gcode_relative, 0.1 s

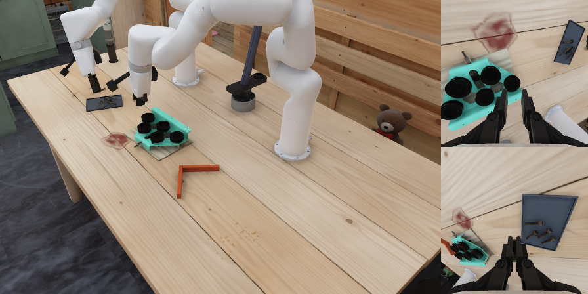R 469 -355 102, 0 35 -94, -40 -86 -32, 5. L 416 -86 156, -1 -34 -94, -16 -93 33, 23. Camera 890 963 810, -49 -61 -62, -78 62 0

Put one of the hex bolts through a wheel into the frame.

T1 G91 G1 X-5.1 Y7.8 Z5.4 A2.9 B3.3 C-5.9 S0.2
T2 G91 G1 X1.1 Y-21.2 Z8.6 A-3.2 B1.7 C2.1 S23.3
